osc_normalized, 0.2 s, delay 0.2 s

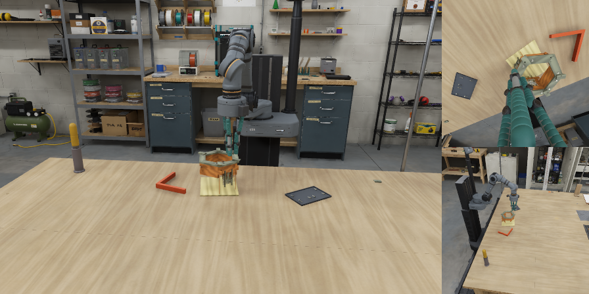R 540 -100 179, 0 1 -100, 27 -96 -1, 19. Base. Camera 1678 -31 595, -94 -9 -33, -10 100 0

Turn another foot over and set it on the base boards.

[-0.025, -0.263, -0.012, -0.002, 0.004, -0.356, 0.79, 0.000, 0.000, 0.000]
